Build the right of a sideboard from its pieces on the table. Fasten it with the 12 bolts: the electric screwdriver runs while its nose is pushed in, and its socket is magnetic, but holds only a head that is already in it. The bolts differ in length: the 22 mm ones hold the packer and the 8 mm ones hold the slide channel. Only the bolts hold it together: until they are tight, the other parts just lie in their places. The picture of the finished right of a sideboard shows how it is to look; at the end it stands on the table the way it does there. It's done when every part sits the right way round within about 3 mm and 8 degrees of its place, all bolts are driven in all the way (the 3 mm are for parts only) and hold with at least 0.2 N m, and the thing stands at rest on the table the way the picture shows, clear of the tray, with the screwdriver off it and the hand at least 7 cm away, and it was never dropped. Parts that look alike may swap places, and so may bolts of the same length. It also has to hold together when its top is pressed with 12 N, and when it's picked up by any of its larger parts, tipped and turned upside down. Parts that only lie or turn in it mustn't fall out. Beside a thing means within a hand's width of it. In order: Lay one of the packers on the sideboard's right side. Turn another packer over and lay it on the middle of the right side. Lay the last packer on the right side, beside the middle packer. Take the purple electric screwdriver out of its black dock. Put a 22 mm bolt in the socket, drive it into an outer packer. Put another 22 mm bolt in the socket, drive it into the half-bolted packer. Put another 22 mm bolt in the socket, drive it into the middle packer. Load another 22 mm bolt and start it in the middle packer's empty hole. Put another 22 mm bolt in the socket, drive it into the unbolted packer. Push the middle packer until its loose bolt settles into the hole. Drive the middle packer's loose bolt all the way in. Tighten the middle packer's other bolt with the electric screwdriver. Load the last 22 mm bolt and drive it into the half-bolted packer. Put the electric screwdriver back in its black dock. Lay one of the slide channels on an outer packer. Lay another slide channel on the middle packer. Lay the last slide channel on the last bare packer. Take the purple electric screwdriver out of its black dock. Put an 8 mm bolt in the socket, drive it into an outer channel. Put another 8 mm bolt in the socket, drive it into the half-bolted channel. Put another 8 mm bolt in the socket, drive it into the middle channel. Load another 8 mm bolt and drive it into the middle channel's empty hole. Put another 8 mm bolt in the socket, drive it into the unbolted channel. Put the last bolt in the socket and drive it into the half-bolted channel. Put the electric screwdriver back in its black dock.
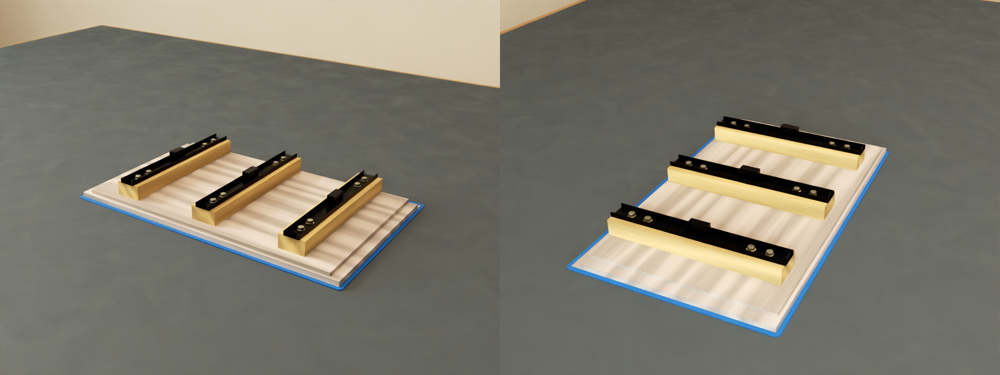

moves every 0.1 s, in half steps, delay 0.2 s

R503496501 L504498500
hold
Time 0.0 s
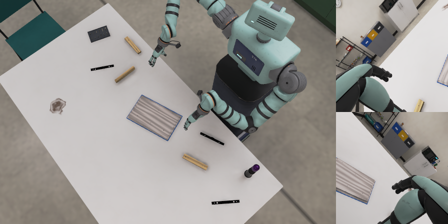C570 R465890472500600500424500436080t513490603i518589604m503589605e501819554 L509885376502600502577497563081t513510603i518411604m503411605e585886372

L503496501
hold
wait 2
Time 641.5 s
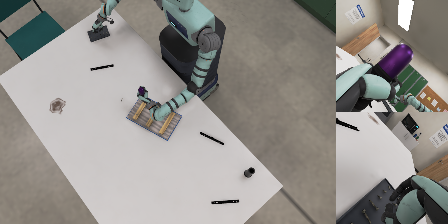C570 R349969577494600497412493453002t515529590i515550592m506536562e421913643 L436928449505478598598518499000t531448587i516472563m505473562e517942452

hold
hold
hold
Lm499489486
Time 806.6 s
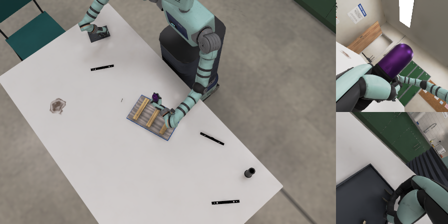C570 R359974570503599489595501533000t515534591i516545592m505537557e387892600 L457930439504485599599515498000t531448587i516472563m505473562e527946453

R541470415472504491500m500500501 L504488500
R542470416472504491500m500500501 L503478501
R542472419472502491500 L500462504
R542474419473502492500t500501500m500500501 L495454507m501490485
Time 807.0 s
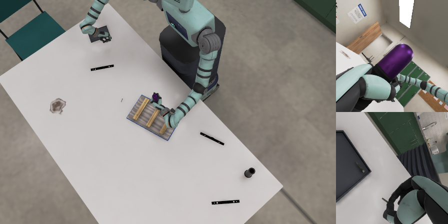C570 R367968551508595469595502530000t515534590i516545591m505537558e387891601 L457928439504484599599515498000t531448587i516472563m504473562e527946453

R542472416474504491500 L485450511500498500500e480498505
R540468413474504491500 L475446517501494502500
R538468412473504492500 L458444524501492502500
R537468415473504492500 L447444528500490500500
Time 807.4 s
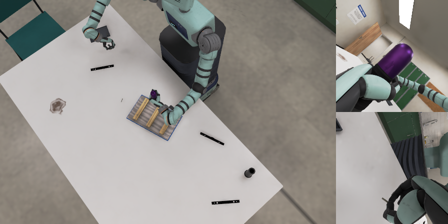C570 R376962532513586451596502528000t515534590i516545591m505537558e386893599 L453918441502483599599515500000t531448587i516472563m505473562e524946455

R538468417474502494500 L444444534502490499500
R536466418474502494500 L443442537503490501500m500490485e460496515
R536464418474504494500 L442442535501488502500e468490504
R537464415474504494500 L440446532500488500500i501490479e475486496
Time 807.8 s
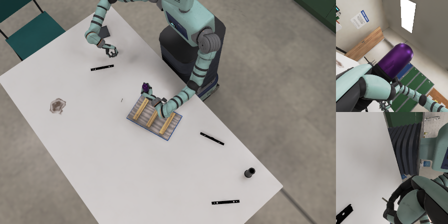C570 R384955512516575435597502526000t515535590i516545591m505537558e386897593 L440905448496481598599515507000t531448587i516472563m505473562e515945458

R539464414475504493500 L440446532502488499500e469484494
R540466416475504493500 L440446532502488499500m499490485e471482493
R541466415474502494500 L440444532500488500500e475476484
R542466416474502494500 L441444533500486500500
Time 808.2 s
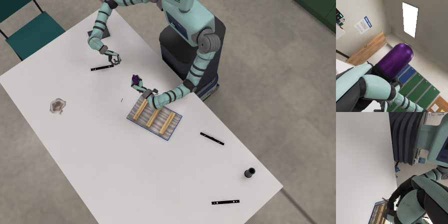C570 R391947493517561422597502523000t515535590i516545591m505537558e387902585 L426894454488480597598515515000t531448587i516472562m505473561e509942456

R542466416474504494500i500498499 L442444535502486499500e463476496
R541464417473504492500 L443444537502488499500e467470486
R540466416473504492500 L446446535500488500500
R537470419476504495500 L451450530500488500500e469468490
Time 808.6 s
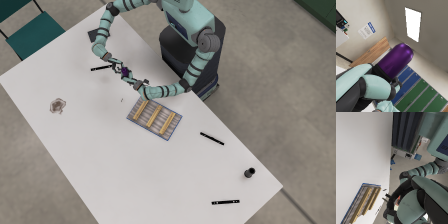C570 R400940473518544412598501521000t515535590i516545591m505537558e389908574 L412882462481479596596514523000t531448587i516472562m504473561e502936454

R531474437480504497500 L461456524500490500500e478468485
R521480460485504497500 L474468519500494500500
R512488481 L488482511500496500500
Lm501489486
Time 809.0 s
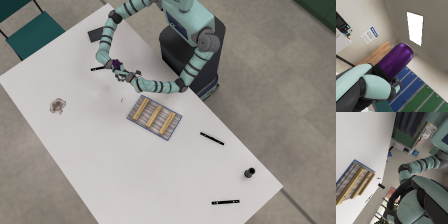C570 R406934459517530406598501519000t515535590i516545591m505537558e393912565 L403874467475478594595514528000t531448587i516472562m504473561e496930452

hold
hold
hold
hold
hold
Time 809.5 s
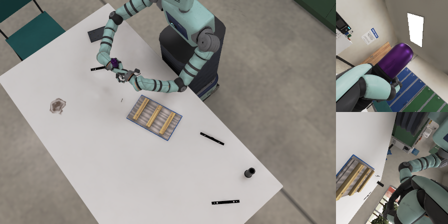C570 R406934458517529406598501518000t515535590i516545591m505537558e393912564 L402873467474478594595514530000t531448587i516472562m504473561e496930452

hold
hold
hold
Lm500489486
hold
hold
hold
hold
hold
hold
hold
Lm499489486
hold
hold
hold
hold
hold
Lm500490486
hold
Lm501489486
hold
hold
hold
hold
hold
hold
hold
hold
hold
hold
hold
hold
hold
hold
hold
hold
Lm500490486
hold
hold
hold
hold
hold
hold
hold
hold
hold
hold
Lm499490486
hold
hold
hold
hold
hold
Lm501490486
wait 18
Lm500490486
hold
hold
hold
hold
hold
hold
hold
hold
hold
hold
hold
hold
hold
hold
hold
Li502490479
hold
Lm499490486
hold
hold
hold
hold
hold
Li501490479m500490486
hold
hold
Lm501490486
hold
hold
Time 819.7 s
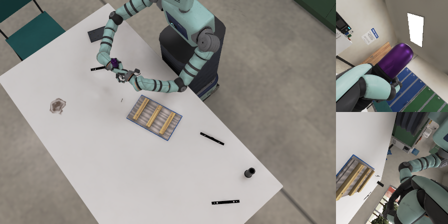C570 R406934458517529406598501518000t515535590i516545591m505537558e393912564 L402873467474478594595514530000t531448587i516472562m504473561e496930452

hold
hold
hold
hold
hold
hold
hold
hold
hold
hold
Lm500490486
hold
hold
hold
hold
hold
hold
Lm499490486
hold
hold
hold
hold
hold
Lm500490486
hold
hold
Lm501490486
hold
hold
hold
hold
hold
hold
hold
hold
hold
hold
hold
hold
Lm500490486
hold
hold
hold
hold
hold
Li501490479
hold
Lm499490486
hold
hold
hold
hold
hold
Lm500490486
hold
hold
Lm501490486
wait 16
Lm500490486
hold
hold
hold
hold
hold
hold
hold
hold
hold
hold
Lm499490486
hold
hold
hold
hold
hold
Lm501490486
hold
hold
hold
hold
hold
hold
hold
hold
hold
hold
hold
Li502490479
hold
hold
hold
hold
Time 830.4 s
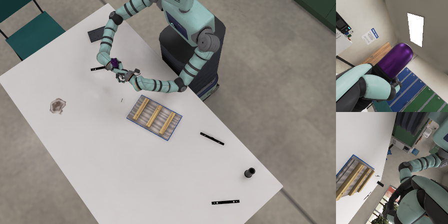C570 R406934458517529406598501518000t515535590i516545591m505537558e393912564 L402873467474478594595514530000t531448587i516472562m504473561e496930452

hold
hold
Li501490479m499490486
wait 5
Lm500490486
hold
hold
Lm501490486
hold
hold
hold
hold
L504500502497504499500
L505508502497512499500
L508518502498522501500
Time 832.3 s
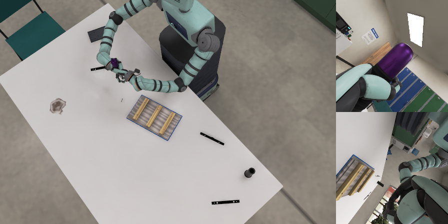C570 R406934458517529406598501518000t515535590i516545591m505537558e393912564 L402874467475478594595514528000t531448587i516472562m505473562e495930452

L513528502497532502500
L515532503497536502500
L516534505497538502500
L514534504497534502500m500490486
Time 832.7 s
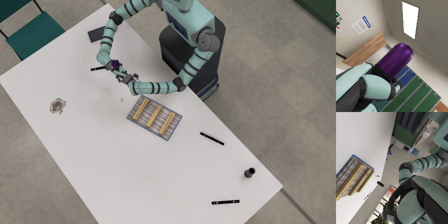C570 R406934458517529406598501518000t515535590i516545591m505537558e393912564 L405880468496478598599515507000t531448587i516472562m505473561e493928452

L511530503497524502500
L508522502497514502500
L504514502m499490486
L504506502
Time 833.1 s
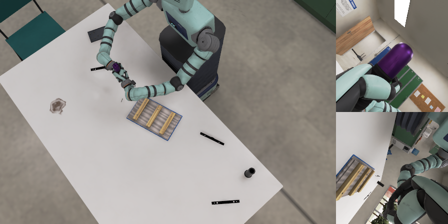C570 R406934458517529406598501518000t515535590i516545591m505537558e393912564 L407888468515479597598517489000t531448587i516472562m505473561e490925452

L504500502
hold
hold
hold
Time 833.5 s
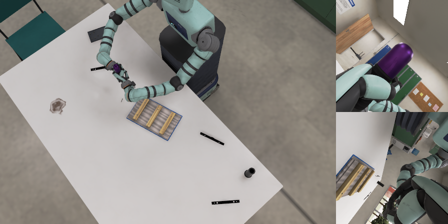C570 R406934458517529406598501518000t515535590i516545591m505537558e393912564 L407889468515480597598517488000t531448587i516472562m505473561e490925452

hold
hold
Li501490479
hold
hold
Lm500490486
hold
hold
hold
hold
hold
hold
hold
hold
Lm501490486
hold
hold
hold
hold
hold
Lm500490486
hold
hold
Lm499490486
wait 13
Lm500490486
hold
hold
hold
hold
hold
hold
hold
Li502490479
Lm501490486
hold
hold
hold
Li501490479
Lm500490486
hold
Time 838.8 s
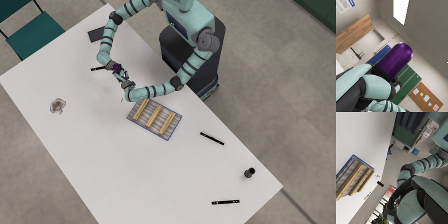C570 R406934458517529406598501518000t515535590i516545591m505537558e393912564 L407889468515480597598517488000t531448587i516472562m505473561e490925452

Lm499490486
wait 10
L504496502
L505498502
hold
L504496502
hold
L504496502
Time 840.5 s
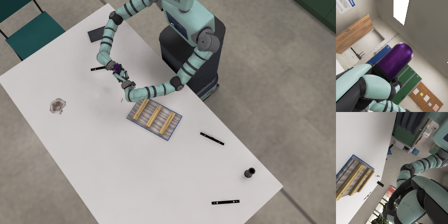C570 R406934458517529406598501518000t515535590i516545591m505537558e393912564 L407890468515480597598517488000t531448587i516472562m504473561e491925452

hold
hold
hold
hold
hold
hold
hold
hold
hold
hold
hold
hold
Li501490479m500490486
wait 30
L504500502
L505504504
L505502504
L504498502
hold
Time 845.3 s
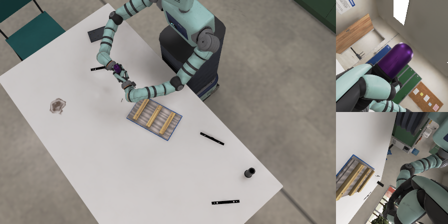C570 R406934458517529406598501518000t515535590i516545591m505537558e393912564 L408891468515480597598517488000t531448587i516472562m505473561e491926453

L502498503
Lm501490486
hold
hold
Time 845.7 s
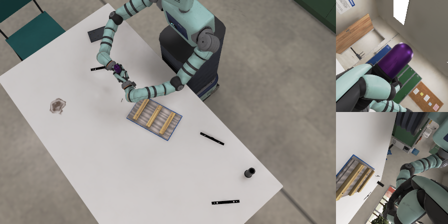C570 R406934458517529406598501518000t515535590i516545592m505537558e393912564 L407891468515480597598517488000t531448587i516472562m505473561e491926453

hold
hold
Lm500490486
hold
hold
Lm499490486
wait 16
Lm500490486
hold
hold
hold
Ri500499500
Rt501500500i500499500
Rt500499500i500501500
Rt500498500i500502500
Rt499497500i499503500
Rt499496500i499504500
Rt500496500
hold
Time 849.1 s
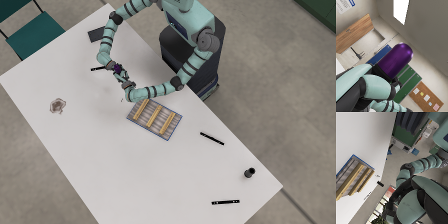C570 R406934458517529406598501518000t515532591i515548592m505537558e393912564 L407891468515480597598517488000t531448587i516472562m505473561e491926453

Rt500499500i500501500m500500501 L503494501
Rm500500502
Rt499500500 L504492502m501490486
Rm500500502 L504488502
Rm500500502 L504482500
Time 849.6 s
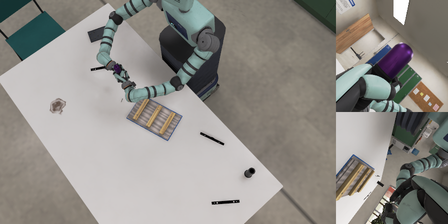C570 R406934458517529406598501518002t515529591i515550592m505537560e393912564 L407891468515480597598517488000t531448587i516472562m505473561e491926453

L504478500
L505476502
Rm500500501 L504474500m500490486
L503476501
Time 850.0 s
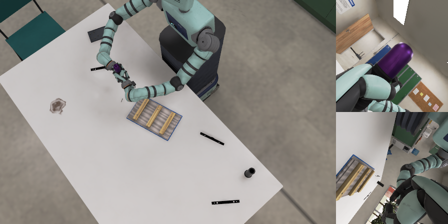C570 R406934458517529406598501518002t515529591i515550592m505537562e393912564 L408889468515480597598517488000t531448587i516472562m505473561e491925452

L504482502
L504488502m499490486
hold
Li502490479
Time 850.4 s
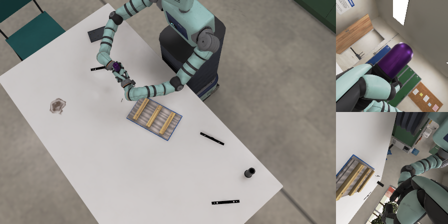C570 R406934458517529406598501518002t515529591i515550592m505536562e393912564 L408885468515480597598517488000t531448587i516472562m505473561e490924451

hold
hold
hold
hold
Li501490479
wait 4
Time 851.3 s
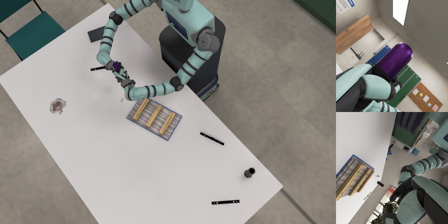C570 R406934458517529406598501518002t515529591i515550592m505536562e393912564 L408884468515480597598517488000t531448587i516472562m504473561e490924451

hold
hold
hold
hold
hold
Lm500490486
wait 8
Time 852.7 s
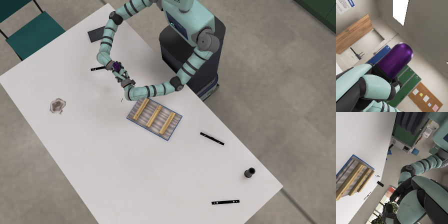C570 R406934458517529406598501518002t515529591i515550592m505536562e393912564 L408884468515480597598517488000t531448587i516472562m505473561e490924451

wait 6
Lm501490486
hold
hold
hold
hold
Lm500490486
hold
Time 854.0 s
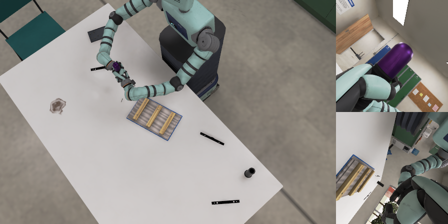C570 R406934458517529406598501518002t515529591i515550592m505536562e393912564 L408884468515480597598517488000t531448587i516472562m505473561e490924451

Lm499490486
hold
hold
hold
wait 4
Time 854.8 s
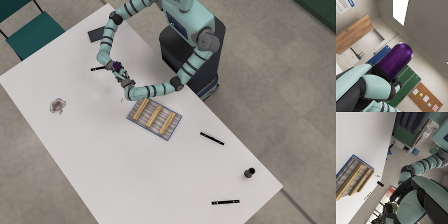C570 R406934458517529406598501518002t515529591i515550592m505536562e393912564 L408884468515480597598517488000t531448587i516472562m504473561e490924451

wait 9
Rt500499500
R501496511 L503488501
R499494523 L503480498498500501500
R494494542503498501500i500501500 L514492480498494501500
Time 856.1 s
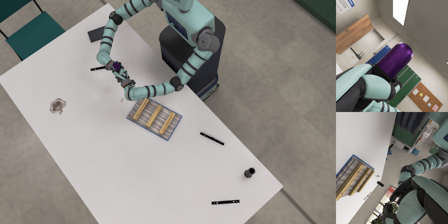C570 R406934458517529406598501518002t514529591i515550592m505536562e393912565 L408884468515480597598517488000t531448587i516472562m504473561e490923451

R488496560506498503500 L533516454497484499500
R482504574514496504500 L547536432496476500500
R476516583522492506500i500499500 L553544424496474500500
R470526588528492509500i500499500 L555546423497474499500m500490486
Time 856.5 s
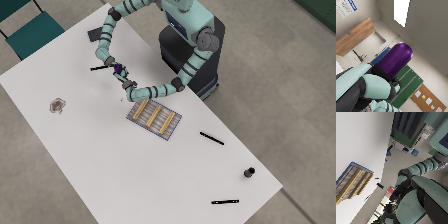C570 R403934469517533407598502519003t514528591i515551592m505537562e390910576 L412886460507481598599516496000t531448587i516472562m504473561e498928448

R466526590530492508500 L554548426497474499500
R467524592530492508500 L553548427497472499500
R469524591532492507500t500501500 L550546426496472500500
R471524590532490507500 L550546426495474498500
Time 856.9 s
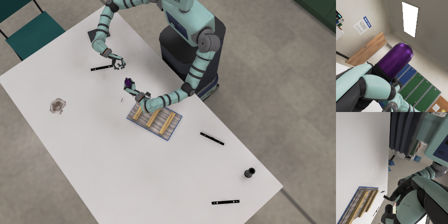C570 R396940489519552417597503524003t514528591i515550592m505537562e387902588 L423897443486482597597516517000t531448587i516472562m505473561e513935446

R471524587531490510500 L549548424496474498500
R471524587531492510500 L549548429497474499500
R470526588531492510500 L547546437497476499500
R468526589531492510500 L536544454497482499500
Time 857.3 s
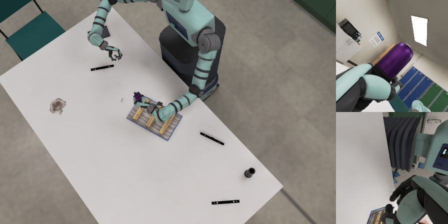C570 R389947509520571432595503531002t515529591i515550592m505537562e386895595 L433909425465484592592515537000t531448587i516472562m505473561e523939446

R468524589532492507500 L521544477497490499500
R469526591532492507500 L509538492497496499500
R466530590531492510500i500499500 L504528500
R465528589531492510500 L504514502
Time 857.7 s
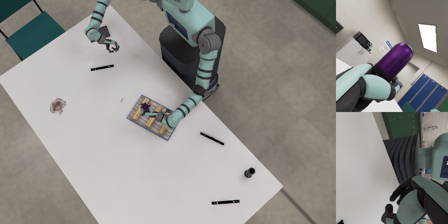C570 R382954530518585451593501537002t515529591i515550592m505537562e386890600 L439919416455485588587515547000t531448587i516472562m505473561e527941447

R469526587531492510500
R470524588531492510500
R469524591533492509500
R469524591533492509500 L501496502
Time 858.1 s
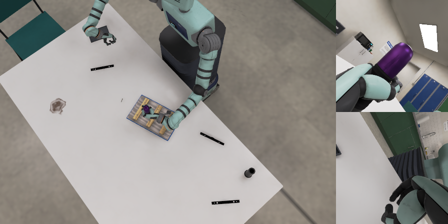C570 R375961550514595472591499542001t515529591i515550592m505537562e387887603 L439923416455485588587516547000t531448587i516472562m505473561e527942448

R470524588531492510500 Lm501490486
R473522575528492509500
R480516557522494506500
R488510536512496505500
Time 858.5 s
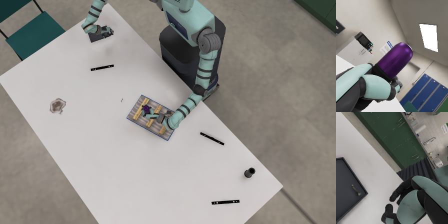C570 R367967570509599495588494546001t514529591i515550592m505537562e387887603 L439923416455486588587515547000t531448587i516472562m505473561e527942448

R497502515
R500498504503500501500 Lm500490486
hold
Lm499490486
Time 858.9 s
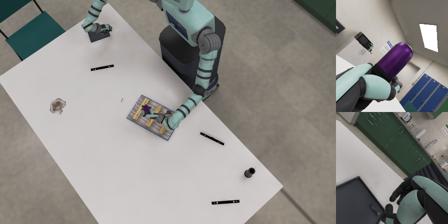C570 R365969577507600503588493548001t514529591i515550592m505537562e387887602 L439923416455486588587515547000t531448587i516472562m505473561e527942448

hold
R503496501
hold
hold
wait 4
